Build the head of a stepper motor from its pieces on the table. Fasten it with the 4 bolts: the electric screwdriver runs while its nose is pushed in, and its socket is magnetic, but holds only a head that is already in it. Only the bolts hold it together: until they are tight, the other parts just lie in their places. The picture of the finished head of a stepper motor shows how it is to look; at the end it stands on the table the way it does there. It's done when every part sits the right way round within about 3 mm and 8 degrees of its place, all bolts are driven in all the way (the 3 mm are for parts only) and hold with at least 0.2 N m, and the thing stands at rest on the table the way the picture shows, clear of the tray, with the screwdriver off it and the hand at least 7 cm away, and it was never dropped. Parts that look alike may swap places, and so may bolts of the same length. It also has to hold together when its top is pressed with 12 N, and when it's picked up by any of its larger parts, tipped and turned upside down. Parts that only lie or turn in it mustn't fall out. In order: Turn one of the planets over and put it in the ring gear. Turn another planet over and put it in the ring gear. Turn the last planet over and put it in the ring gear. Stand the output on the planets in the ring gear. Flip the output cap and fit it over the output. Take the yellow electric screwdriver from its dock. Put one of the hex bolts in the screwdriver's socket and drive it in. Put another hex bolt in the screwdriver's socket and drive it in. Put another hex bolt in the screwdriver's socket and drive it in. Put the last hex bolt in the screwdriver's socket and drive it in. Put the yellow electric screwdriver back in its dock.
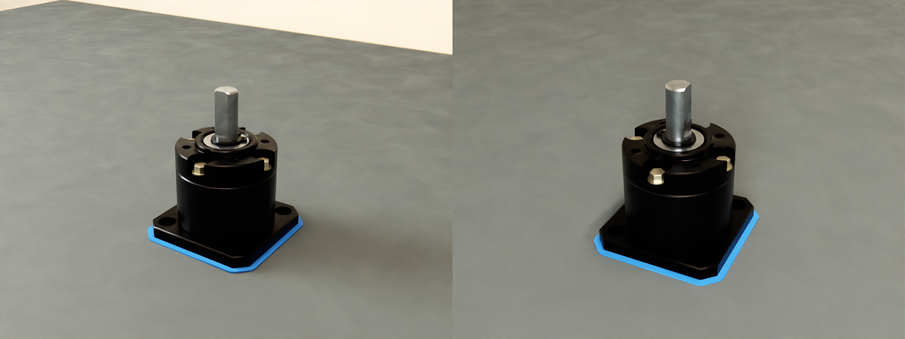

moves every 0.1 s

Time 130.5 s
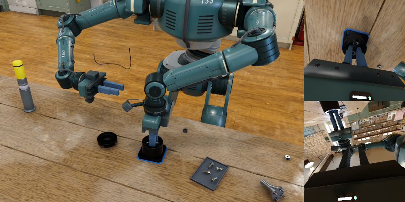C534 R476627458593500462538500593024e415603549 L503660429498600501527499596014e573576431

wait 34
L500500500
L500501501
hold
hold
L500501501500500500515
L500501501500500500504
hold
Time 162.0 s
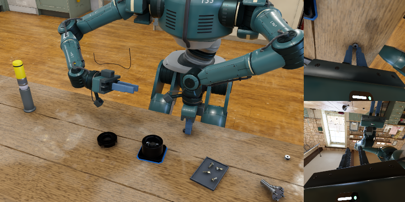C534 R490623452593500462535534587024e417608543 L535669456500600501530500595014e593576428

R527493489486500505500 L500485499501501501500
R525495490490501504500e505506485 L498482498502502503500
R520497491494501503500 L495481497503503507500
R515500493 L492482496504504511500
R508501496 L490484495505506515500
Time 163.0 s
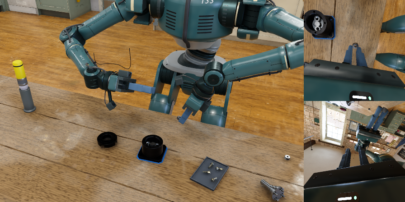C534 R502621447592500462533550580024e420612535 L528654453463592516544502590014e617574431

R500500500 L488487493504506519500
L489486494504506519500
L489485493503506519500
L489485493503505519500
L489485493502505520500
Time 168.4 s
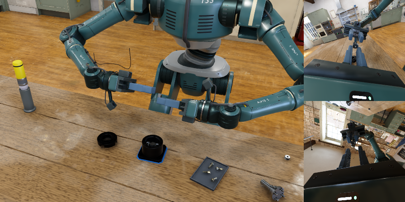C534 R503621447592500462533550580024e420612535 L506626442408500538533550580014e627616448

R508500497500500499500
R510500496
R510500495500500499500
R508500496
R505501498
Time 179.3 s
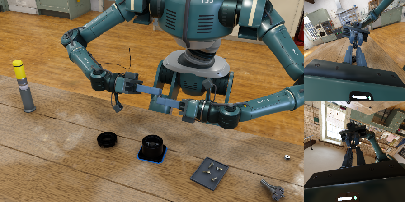C534 R508621445593499462534550580013e422614531 L506626442408500538533550580018e627616448

hold
hold
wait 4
R498500501 L501500500
R496500502 L504500498
R492501503 L510501496
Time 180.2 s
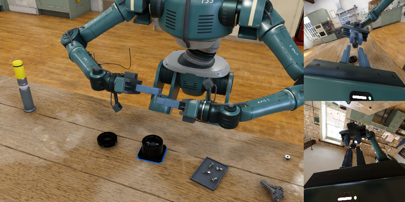C534 R507621445592499462534550580013e422614532 L507626442408500538533550580025e627616448

R487502505499500502500 L517502494499500498500
R485504504499500505500 L524505493498500495500
R488506501498499510500 L531507492497500491500
R494508497497499514500 L536512491496500487500
R498510495496499517500 L541515490495500483500
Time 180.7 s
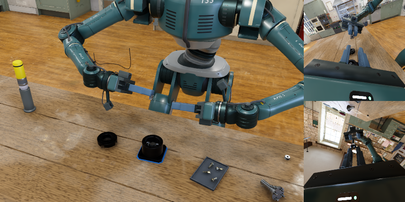C534 R502623446592509463526556579013e419609534 L520629438408513538539549578025e637609450

R501511494495498519500 L544517491494500481500
R502512493495497520500 L545517492494500481500
R502512492496497520500 L545518493494500481500
R502512492496496519500 L544517493494500481500
R501511493496496519500e499478480 L544516493493499481500
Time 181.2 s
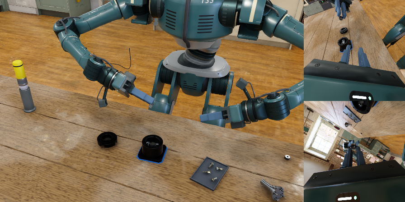C534 R502629442586537465501567574013e418600526 L544638434418546534554541574025e650594455

R501511493496495519500 L544514493493499481500e516477512
R500511493497494519500 L545514493494499480500
R500511493497494519500 L546514491494499480500
R500512494497493519500 L546516491494499481500
R501511494498493519500 L546514491493499482500
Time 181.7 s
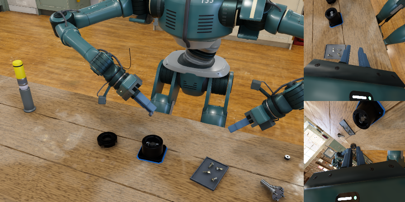C534 R503635439573562471470567568013e419590515 L567646429439575525564529571025e657585462

R500511493498492519500 L546514492493499481500
R500510493498491518500 L546514492493499480500
R500510493499491518500 L546515491493499481500
R500510494500491518500 L545514491493499481500
R501510494500490518500 L546514491493499481500
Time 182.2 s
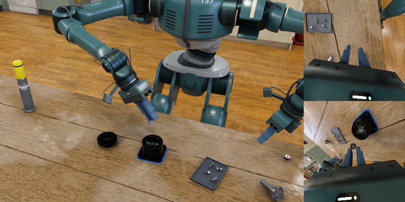C534 R503641435552583479439553559013e426582502 L591653425468594514570514569025e662581468

R500510495501490517500 L545514491493499481500
R499510494501490517500 L544515491493498482500
R498509494502489517500 L539516492494499484500
R498509494502489517500e523487477 L531516494495499488500
R499508494503489516500 L520516496497499492500
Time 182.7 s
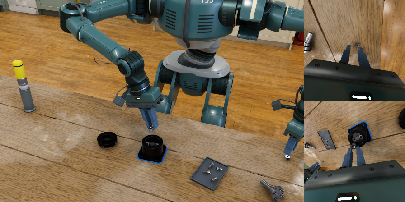C534 R502646432528595489416530546013e436576491 L612661421496600502571501570025e663579471

R499509495504489516500 L510512498498500495500
R498509495504489516500 L503508499
R498510495504490514500 L500504500500500500500
R499512496503491511500
R500514497502494507500
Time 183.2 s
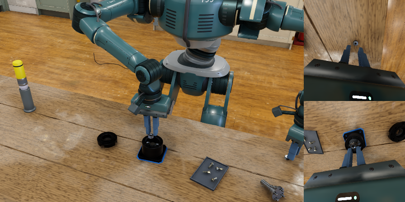C534 R502651430504600498405504530013e449574481 L615665421500600501571499570025e663580470

R500513499501497503500
R500509500
R500504500
R500502500500500500500
hold
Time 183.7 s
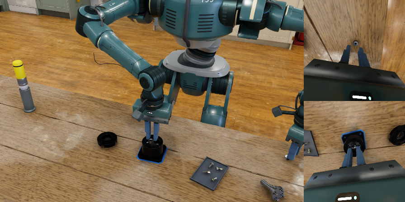C534 R502655429501600499404501527013e451576480 L614665421500600501571500570025e663580470

R500500500
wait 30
R500502500
R501505500501500500500
R501508499
R500509499
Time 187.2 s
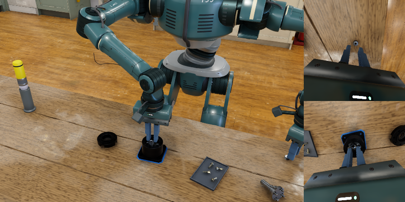C534 R502657429501600501404501527013e452578480 L615665421500600501571500570025e663580470

R500508499
R500506500
R500504500
R500503500
R500503499
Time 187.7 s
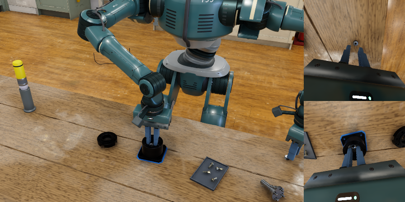C534 R502660429501600500404501527013e452579480 L615665421500600501571500570025e663580470

R500503500
hold
hold
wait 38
R500501500
hold
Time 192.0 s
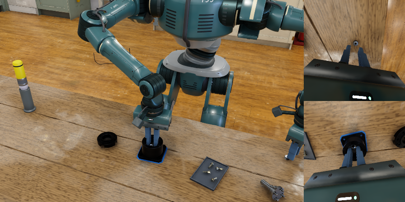C534 R502661429501600500404501527013e453580479 L615665421500600501571500570025e663580470

hold
R500500500501500501515
R500500500501500501504
R500500500500500500500
R500501501500500500496
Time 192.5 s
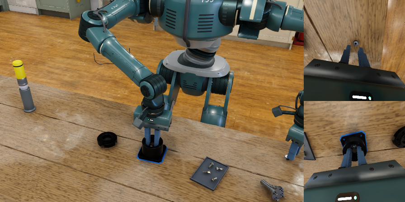C534 R502661429500600501404500527017e453580479 L615665421500600501571500570025e663580470

R500500500500500500500
R500500500
hold
R500499500
R500497500
R500492500500500500504
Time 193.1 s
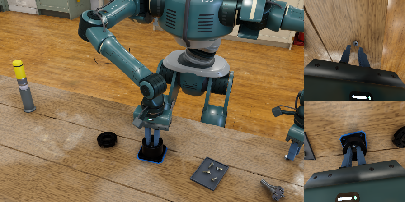C534 R502661429500600501404500527015e453580479 L615665421500600501571500570025e663580470

R500488501
R501485500
R501486500
R500490500
R500494500
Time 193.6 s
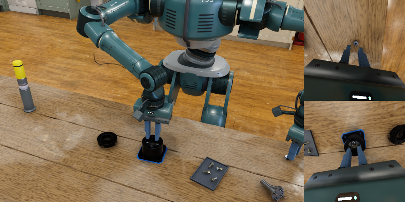C534 R502654429500600501404500527019e452576480 L615665421500600501571500570025e663580470

R500497500500500500503
hold
R500500500500500500496
hold
hold
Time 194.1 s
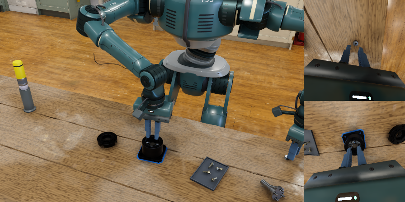C534 R502653429500600501404500527017e452576480 L615665421500600501571500570025e663580470

hold
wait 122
L500502500
L500504500
L500508501
L500510501
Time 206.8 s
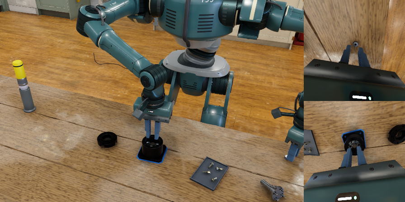C534 R502653429500600501404500527017e452576480 L615667421500600501571499570025e663580469

L500510500
L499508500
hold
L500501500
L501500500
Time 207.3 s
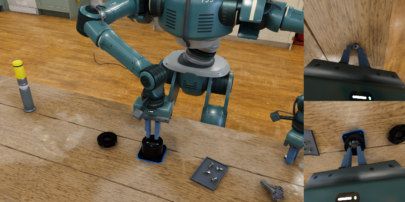C534 R502653429500600501404500527017e452576480 L614670421500600501571499570025e662581469

hold
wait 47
R500499500 L500500500500500500484
R500496500
R500491500
R500487501499501498500
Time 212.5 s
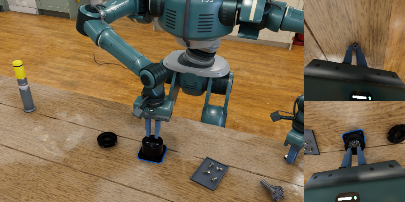C534 R502652429500600501404500527017e452575480 L615670421500600501571499570014e662581469

R499485503498502495507
R499485504497503491500
R500486505496505488500
R500489506495507485500 L500497500
R500491508494507483500 L499492500
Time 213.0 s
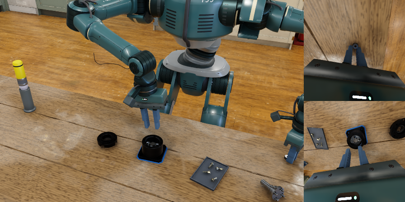C534 R502644431517598494408518534024e441574487 L615669421500600501571499570014e662581469

R499492508495507482500 L498486500500499501500
R499492508495507481500 L495483501501497502500
R499491508496507481500 L491483502502493504500
R500490508496507481500 L485485504503489505500
R499490508497506481500 L480487506505486507500
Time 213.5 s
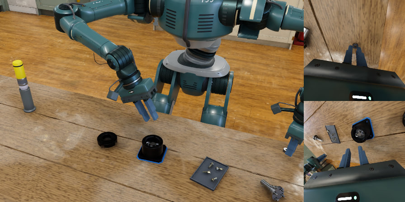C534 R502640435544588483422547541024e427580501 L612662421496600502566501575014e663579470

R499490508497506481500e482513528 L476489507506485509500
R499490508497506481500 L475490508506483509500
R499489508497505481500 L475490508507483509500
R498489508498505480500 L474490508508483509500
R498489508498505480500 L475491507508484508500
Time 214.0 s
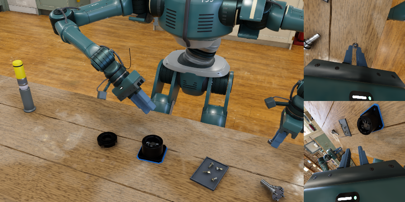C534 R501634440571565472450574545024e419588516 L598656425477597511539499592014e663579469

R498489508499505480500 L475491507508484508500
R498489508499504481500 L475491506509484508500
R497488508499503480500 L475490507510484508500
R497488508499503480500 L475491507510485508500
R496488508499503480500 L475490507511485507500
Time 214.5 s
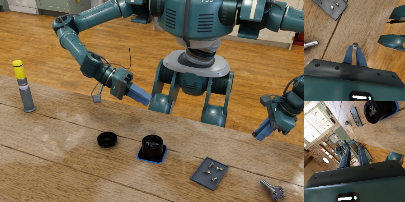C534 R499628444587536465483587547024e417599529 L585651429460590517512487598014e661580467

R497488508499502480500 L475491506511485507500
R497488508500501480500 L475490506512485507500
R498489508500501481500 L476490507512486507500
R503491505500501485500 L477490507513486506500
R507493502499501488500 L476489508514486506500
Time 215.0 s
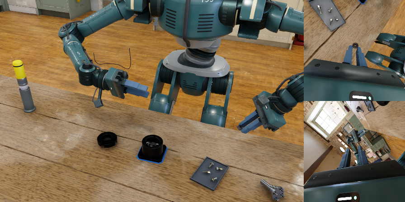C534 R498622448592506462513588546024e419610537 L573646432445580523489466593014e660582465

R511495498499500493500e504508496 L476489507514487506500
R511498497500500497500 L476489507514487506500
R508499497 L476489506515488506500
R504500499 L476489506515488506500
L477489505516489505500
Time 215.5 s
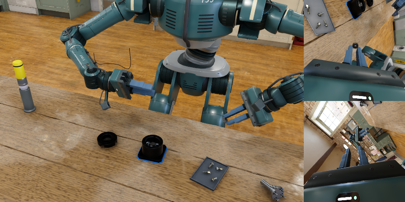C534 R502621447593500462519587546024e421612535 L560640436431567528474441576014e658585462

L476489506516489505500e494503492
L476489506516489505500
R500500500 L477489506516490505500
L477490507517491505500
L478490506518492504500
